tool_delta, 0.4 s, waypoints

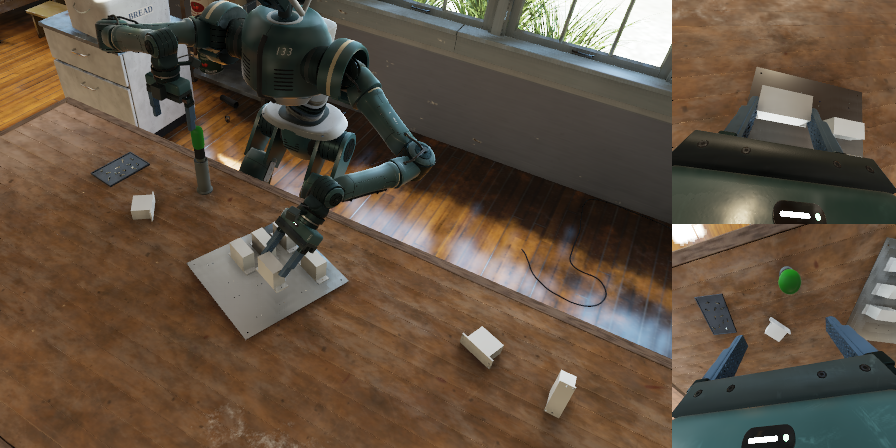R -385 818 1257, 0 100 0, 86 0 -51, 110. L -91 966 890, -56 71 -44, -62 0 79, 66. Base. Camera 1091, 4 68 73, 100 -5 0

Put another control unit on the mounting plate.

L500499500500500499490 B500486500
